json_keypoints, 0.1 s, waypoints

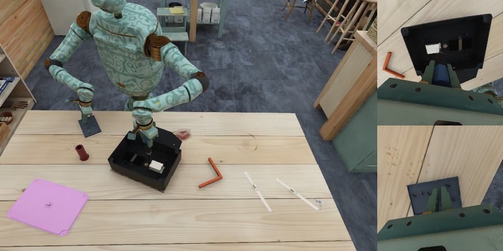R 417 -87 42, 29 -15 -94, -46 -89 0, 8. L 461 414 220, 0 0 -100, -26 -97 0, 27. Base. Camera 946 849 1083, -59 -28 -76, -48 88 4
{"right": {"points": [382.4, -68.6, 154.9, 423.8, -74.7, 41.6, 410.9, -99.6, 41.7]}, "left": {"points": [461.3, 414.1, 340.3, 455.4, 391.2, 220.4, 467.5, 436.8, 220.3]}, "base": [0.0, 0.0, 0.000]}

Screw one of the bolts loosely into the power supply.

{"right": {"points": [382.2, -69.5, 155.0, 424.1, -74.3, 41.7, 410.6, -100.0, 41.5]}, "left": {"points": [461.0, 414.0, 332.3, 458.7, 404.2, 212.3, 464.2, 423.8, 212.4]}}
